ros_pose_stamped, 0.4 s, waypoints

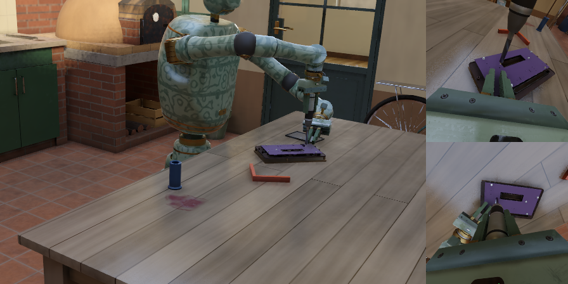R 574 -36 199, 0 0 -100, -41 -91 0, 31. L 573 14 60, 14 -90 -40, -99 -15 0, 12. Base. Camera 1324 -1947 692, -50 81 -30, 84 54 5
right_pose: {position: {x: 0.5738, y: -0.0360, z: 0.1989}, orientation: {x: -0.978, y: 0.210, z: 0.001, w: 0.000}}
right_gripper: {position: 0.0311}
left_pose: {position: {x: 0.5734, y: 0.0135, z: 0.0601}, orientation: {x: 0.635, y: -0.546, z: 0.415, w: 0.355}}
left_gripper: {position: 0.0119}
base: {forward: 0.0000, left: 0.0000, turn_left: 0.000}

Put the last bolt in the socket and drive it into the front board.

right_pose: {position: {x: 0.5730, y: -0.0354, z: 0.1933}, orientation: {x: -0.978, y: 0.209, z: -0.001, w: 0.001}}
right_gripper: {position: 0.0213}
left_pose: {position: {x: 0.5732, y: 0.0135, z: 0.0603}, orientation: {x: 0.635, y: -0.546, z: 0.415, w: 0.355}}
base: {forward: 0.0000, left: 0.0007, turn_left: 0.001}
